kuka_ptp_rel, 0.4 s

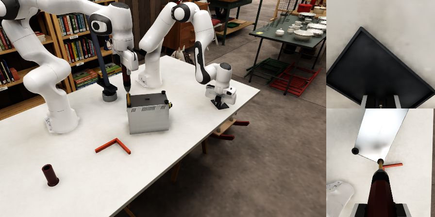R joints 22 -27 12 136 6 70 -47, 396 -121 394, -1 0 -100, 98 -21 -1, 34. L joints -22 34 10 124 -22 23 -71, 598 459 17, -2 5 -100, 98 21 -1, 13. Camera 1175 -676 847, -57 58 -58, 72 70 0

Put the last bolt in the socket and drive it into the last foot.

R: GRIP(23.6)
L: PTP_REL {A1 0.16, A2 0.56, A3 -0.21, A4 -0.23, A5 -0.19, A6 -0.33, A7 0.16}
